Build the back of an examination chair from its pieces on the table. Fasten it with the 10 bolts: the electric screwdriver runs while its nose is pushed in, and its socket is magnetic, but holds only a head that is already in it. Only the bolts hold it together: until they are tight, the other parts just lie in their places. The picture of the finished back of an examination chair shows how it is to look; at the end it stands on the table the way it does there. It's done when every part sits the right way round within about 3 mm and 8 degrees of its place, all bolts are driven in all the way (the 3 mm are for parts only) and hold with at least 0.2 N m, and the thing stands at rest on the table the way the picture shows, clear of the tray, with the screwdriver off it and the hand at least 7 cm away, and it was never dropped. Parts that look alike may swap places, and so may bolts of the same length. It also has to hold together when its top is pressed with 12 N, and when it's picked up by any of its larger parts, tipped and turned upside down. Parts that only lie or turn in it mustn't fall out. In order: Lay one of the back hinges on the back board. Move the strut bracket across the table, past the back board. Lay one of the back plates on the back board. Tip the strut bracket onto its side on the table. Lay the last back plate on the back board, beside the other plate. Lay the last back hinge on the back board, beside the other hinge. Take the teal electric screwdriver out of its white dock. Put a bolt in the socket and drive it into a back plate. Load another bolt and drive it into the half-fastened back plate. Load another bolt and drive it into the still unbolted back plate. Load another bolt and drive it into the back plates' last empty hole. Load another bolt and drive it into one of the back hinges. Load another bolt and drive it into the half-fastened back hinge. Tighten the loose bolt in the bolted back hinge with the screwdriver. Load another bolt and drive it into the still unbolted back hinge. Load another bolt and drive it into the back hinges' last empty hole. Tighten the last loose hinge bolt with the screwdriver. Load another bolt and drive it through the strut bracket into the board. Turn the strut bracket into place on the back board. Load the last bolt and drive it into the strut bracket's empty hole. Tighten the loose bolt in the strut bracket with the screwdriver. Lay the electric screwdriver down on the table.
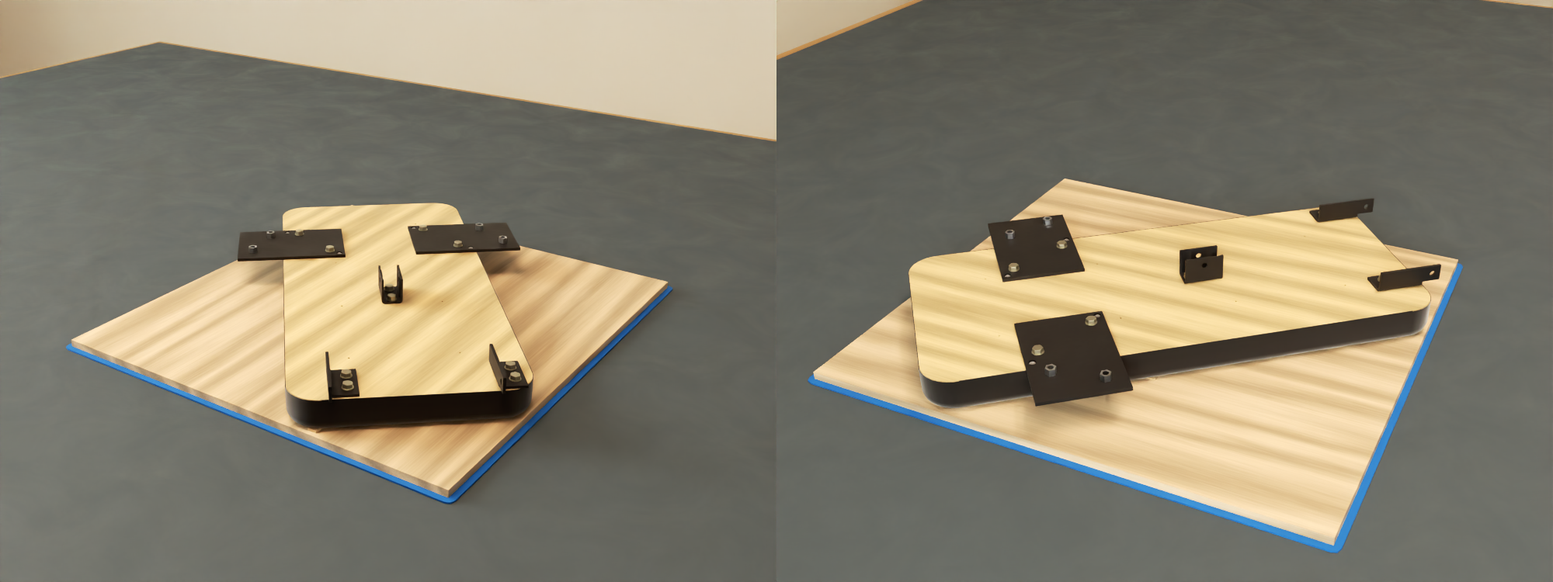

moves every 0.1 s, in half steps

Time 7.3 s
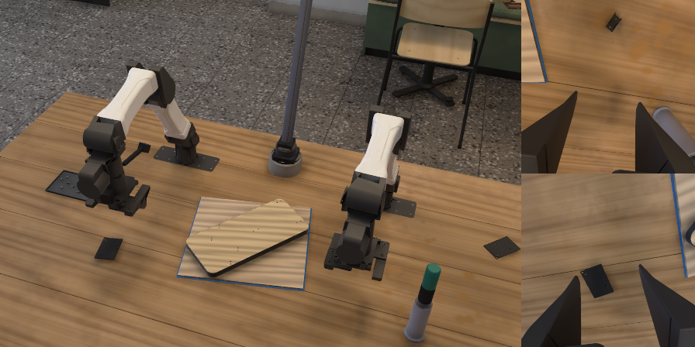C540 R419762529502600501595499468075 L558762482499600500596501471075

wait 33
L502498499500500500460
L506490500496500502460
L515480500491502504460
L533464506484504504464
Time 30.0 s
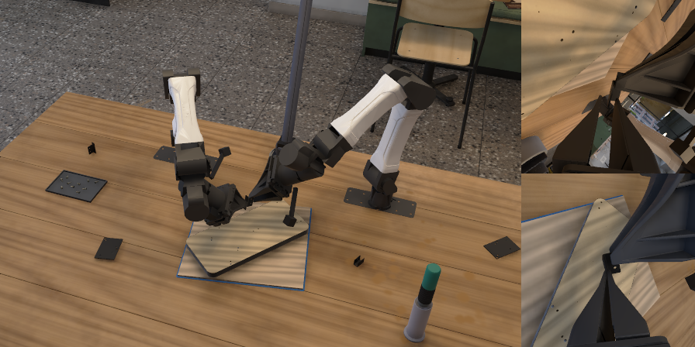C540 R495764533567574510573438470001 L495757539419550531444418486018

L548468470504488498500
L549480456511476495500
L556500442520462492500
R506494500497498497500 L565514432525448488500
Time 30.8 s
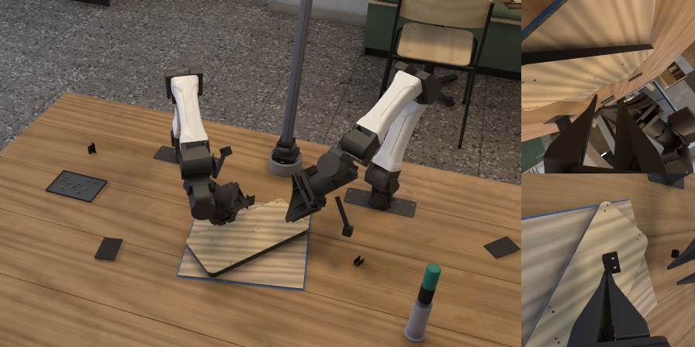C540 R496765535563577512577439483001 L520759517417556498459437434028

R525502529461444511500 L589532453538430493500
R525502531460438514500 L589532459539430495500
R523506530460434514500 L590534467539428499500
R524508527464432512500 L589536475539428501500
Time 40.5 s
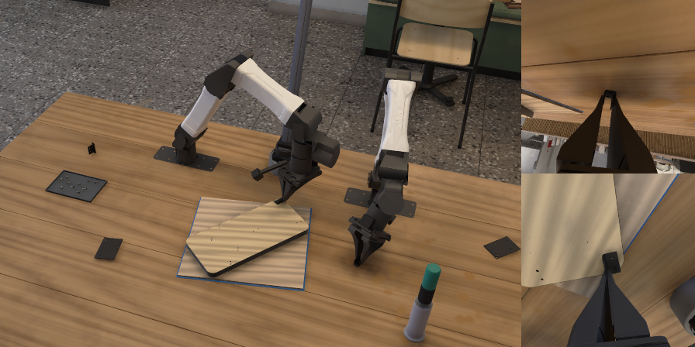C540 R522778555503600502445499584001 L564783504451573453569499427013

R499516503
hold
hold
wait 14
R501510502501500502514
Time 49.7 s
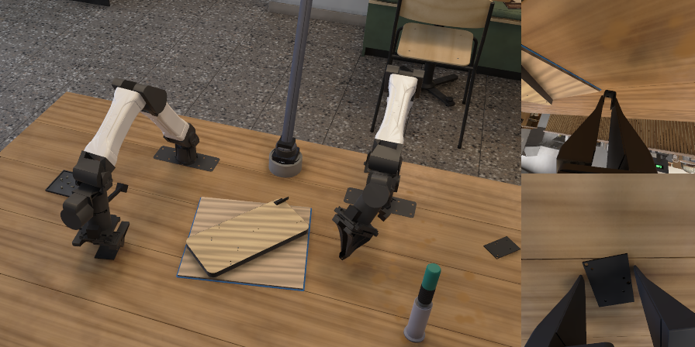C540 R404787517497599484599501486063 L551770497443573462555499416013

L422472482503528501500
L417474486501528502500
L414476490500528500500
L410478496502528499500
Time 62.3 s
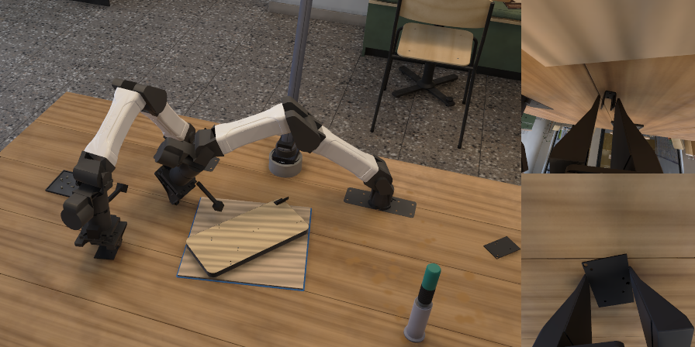C540 R404787517497599484599501486051 L438781563443572540443500418021

R503490497497500499500 L500486500500500500500
R501452493492500501500 L497450499500500504540
R510430492485500500500 L500432500500500504540
R514420488474502500500 L506424498500502506529
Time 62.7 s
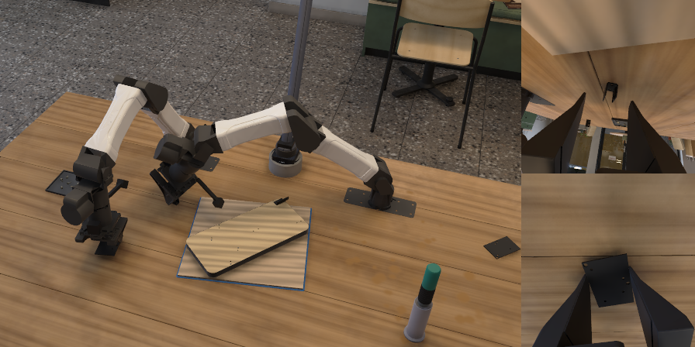C540 R405782518497598482599500486051 L439777562443572540443500418063

R527420487461504501500 L516420487503502507500
R539430490454504499500 L526418474506502509500
R553440491454500497500 L541410457508500510500
R561446490453498495500 L556408451510500509500
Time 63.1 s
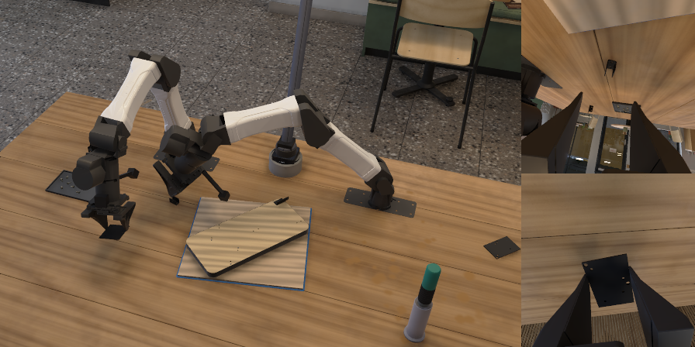C540 R412770516497590456599496485051 L444764556441568543443501418063

R567450494451494492500 L567410453511500506500
R572448497449492493500 L573416462511502506500
R576446495449488493500 L578420468512502508500
R579444494449484491500 L580420469510502509500
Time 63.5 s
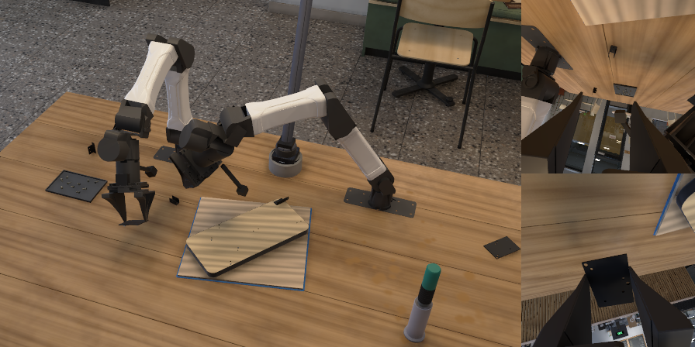C540 R426762516505572431599487493051 L457749548437562547443505418063

R583444496451482490500 L583420470510502509500
R589446501451480490500 L583420475511502511500
R597446504452476489500 L585424481512500513500
R599446509452472487500 L585428485510500513500
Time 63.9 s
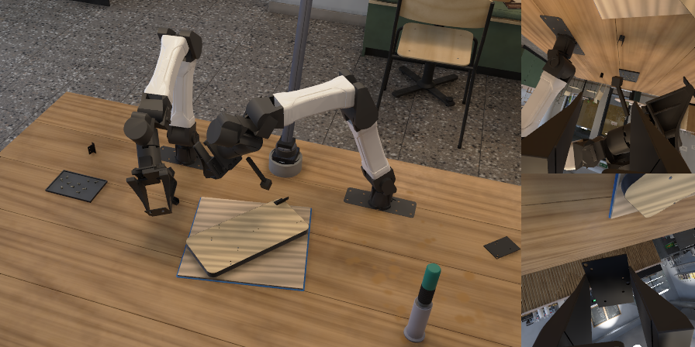C540 R443753517519548414598481511051 L472735542433554551443506418063

R599442516453468487500 L584434489509500511500
R600440524455466486500 L582438495509500511500
R605438531455462486500 L584440500508500514500
R606442539455460486500 L585444507508500514500
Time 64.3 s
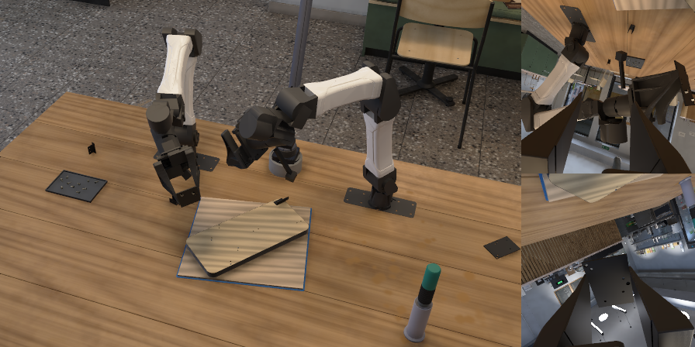C540 R462744522542521412590479538051 L487723540428545553443506418063

R607442549457458485500 L575452510507500512500
R607442560460454486500 L561464512506500510500
R605438572462452485500 L541478511
R602440580464452485500 L525488509502500504500
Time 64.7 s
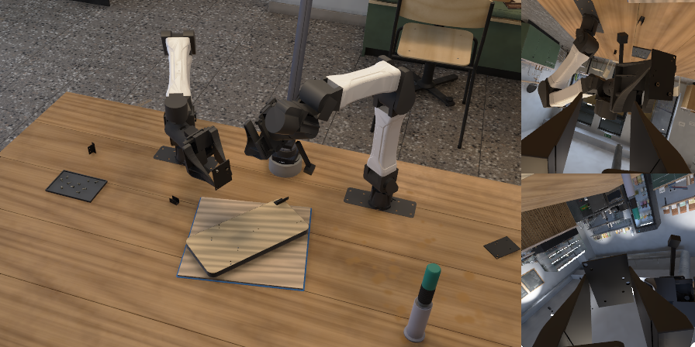C540 R482734533567497426573484566051 L496717541426539554443505418063

R587446581466456486500
R570452575471460488500 L510496504
R546464555479472491500
R527474534486482493500
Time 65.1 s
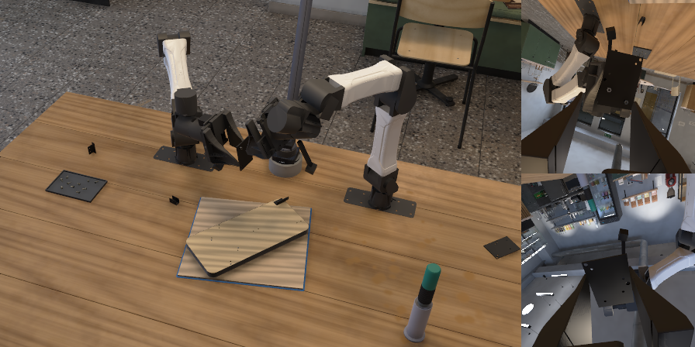C540 R494728544580483443556490582051 L497717542426539554443505418063

R513484521
hold
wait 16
L504496505
L498498505
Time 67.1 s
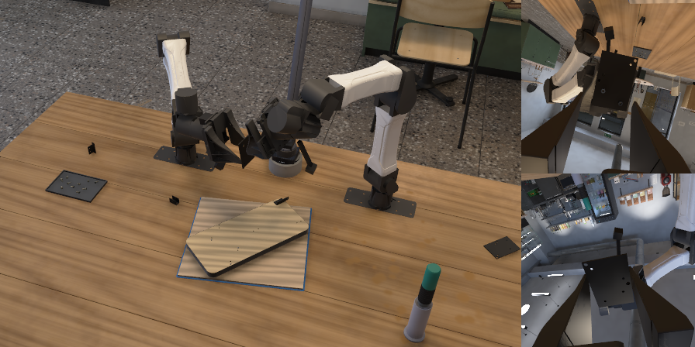C540 R494727545581482444555490583051 L497718542426539554443505418063

L491506504500500500500
L484514502501500497500
L476518505
L473520507502502499500
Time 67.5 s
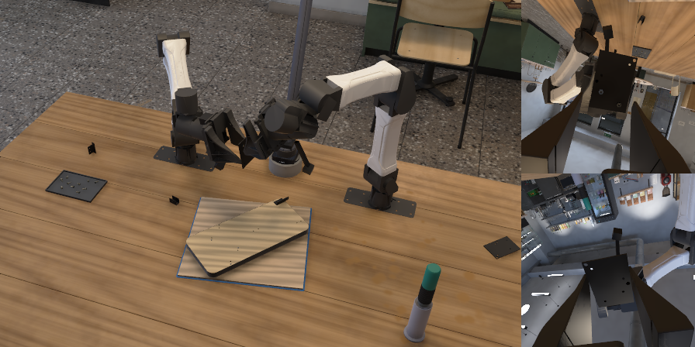C540 R494727545581482444555490583051 L494718543426539554443505418063

L473522507
L476522505
L482518503
L487514501501500497500
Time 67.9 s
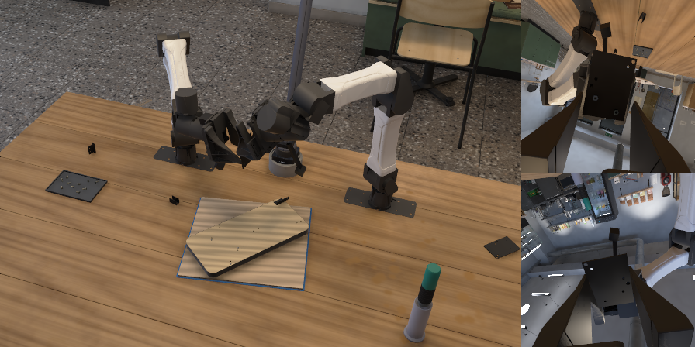C540 R494727545581482444555490583051 L491720544426538555442505419063

hold
hold
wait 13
L497506503502502499500
L499500507
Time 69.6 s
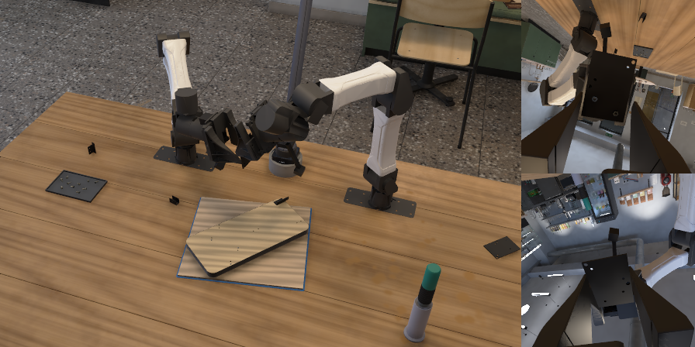C540 R494727545581482444555490583051 L490720544426538556441505419063

L499498509502502499500
L499498509502502499500
hold
L500498506502502499480
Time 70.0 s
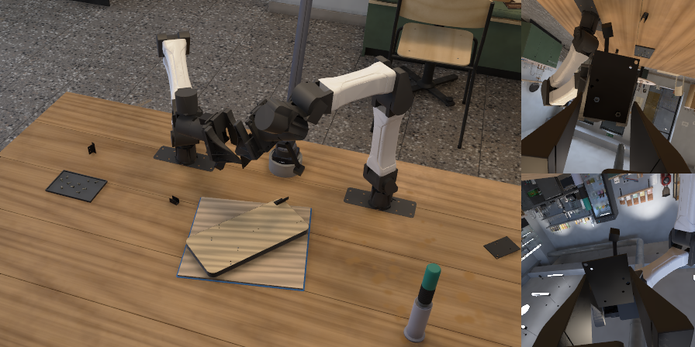C540 R494727545581482444555490583051 L490720545427538556441505420059

hold
hold
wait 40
R504490509495496498514
R504490509495496498512
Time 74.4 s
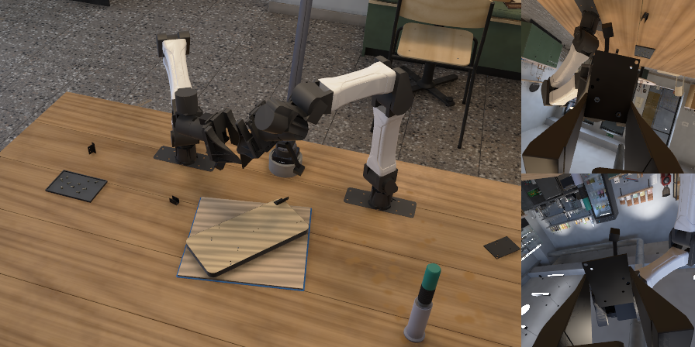C540 R494727545581481445555490583061 L490720545427538556441505420051

hold
R503494507
R503496507497498499500
R500504506502498499500
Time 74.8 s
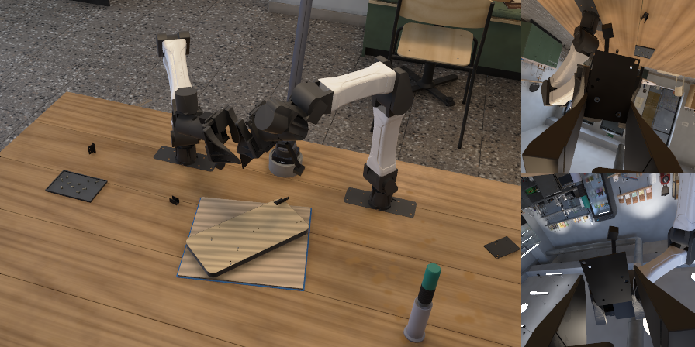C540 R494727546581480445555491583063 L490720545427538556441505420051

R487512512503498501500
R472518522503500503500
R458522524501504508500
R450522516495510513500
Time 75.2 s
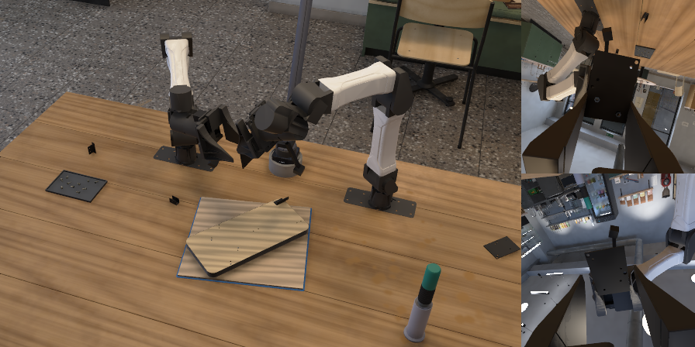C540 R488728549580483443557493582063 L490720545427538556441505420051

R442522500488520522464
R429518484481530532500
R421524476482536542500
R417534476487536548500
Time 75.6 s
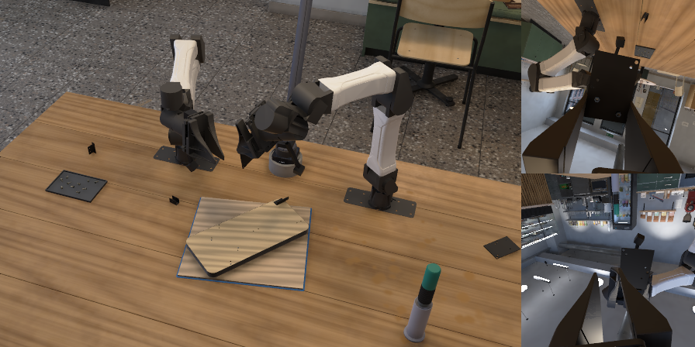C540 R474734545570494429571516568027 L490720545427538556441505420051

R414544479497532551500
R410556481508528551500
R411568489518524549500
R411578499525518546500
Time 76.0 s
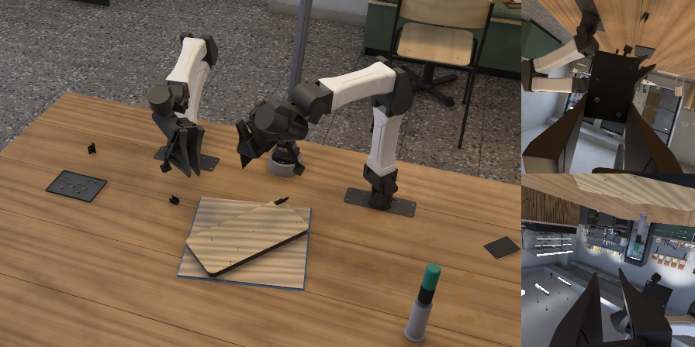C540 R458747543555521419572537559027 L490720545427538556441505420051

R417588512536512541500
R426594524546506533500
R435596537553498524500
R446596548557490513500
